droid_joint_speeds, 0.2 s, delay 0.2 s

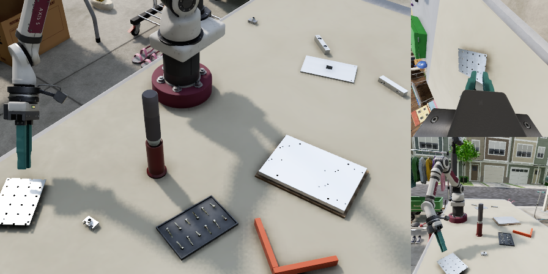R joints 112 46 108 75 39 -57, -49 -482 52, 39 -51 -77, -46 61 -64, 14. Camera 716 -785 821, -45 57 -69, 77 63 1

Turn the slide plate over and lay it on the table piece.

[0.00, 0.01, -0.01, 0.01, 0.00, -0.01, 0.82]
